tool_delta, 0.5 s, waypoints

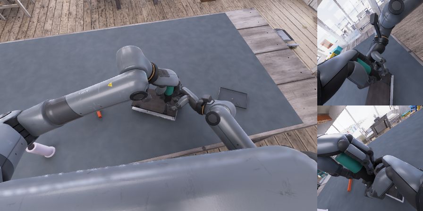R 29 527 296, -93 34 -9, -3 20 98, 14, tips 17 25 107, 26 66 109, 6 45 63, -14 42 56. L 35 483 295, 2 100 0, -93 1 -38, 25, tips 18 -27 123, 25 -68 125, 6 -68 124, -14 -61 121. Base. Camera 690, 0 89 46, 100 0 0

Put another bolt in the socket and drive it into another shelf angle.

R498501501500500500486t505522491i498477486m500500500r500500500 L499501508499500500485t503463484i499524492m499515494r500500500 B500500500
